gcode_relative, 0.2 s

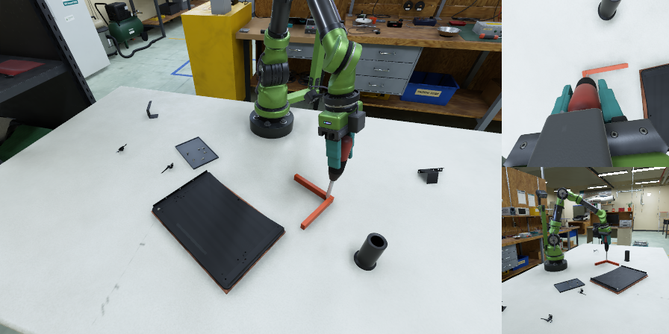R 399 -65 167, 24 6 -97, 26 -97 1, 41. Camera 678 -441 542, -65 33 -69, 47 88 -2

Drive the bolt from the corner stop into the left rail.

G91 G1 X0.9 Y1.1 Z-1.0 A0.4 B0.1 C-2.0 S30.7
